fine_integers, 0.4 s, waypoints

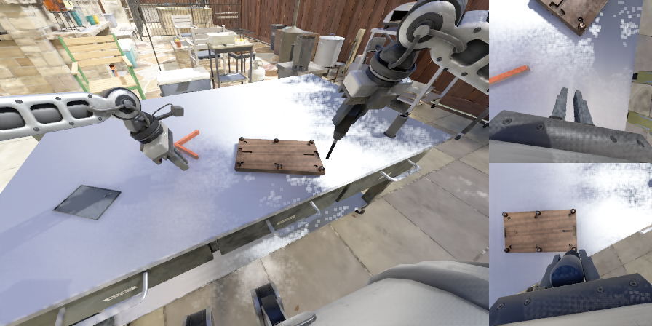R 402 -388 219, 31 -6 -95, -18 -98 0, 34. L 498 45 93, -2 -37 -93, -100 -4 4, 14. Base. Head -18 45. Camera 118 -24 437, 67 -21 -71, -30 -95 0
40157,-38839,21924,30563,-2735,4982,3423,49773,4522,9278,20483,-19505,3546,1358,0,0,0,-3061,7845

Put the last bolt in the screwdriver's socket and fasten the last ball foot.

40106,-38820,21964,30556,-2741,4983,2416,51005,20364,8712,22644,-19973,1381,1341,1,-2,-3,-3056,7845
